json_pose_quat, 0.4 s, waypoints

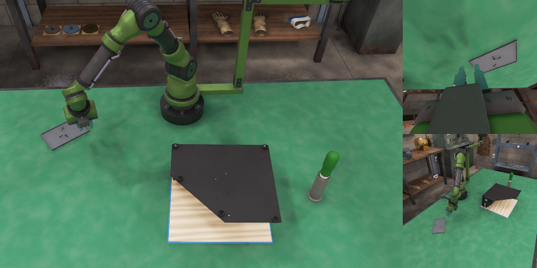R 137 -340 78, -34 -10 -93, 29 -96 -1, 23. Camera 1041 -29 1005, -67 7 -74, 8 100 3
{"arm": {"position": [0.137, -0.340, 0.078], "rotation": [0.023, 0.973, 0.145, -0.179], "gripper": 0.023}}

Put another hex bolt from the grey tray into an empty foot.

{"arm": {"position": [0.082, -0.429, 0.048], "rotation": [-0.017, 0.979, -0.096, -0.181]}}
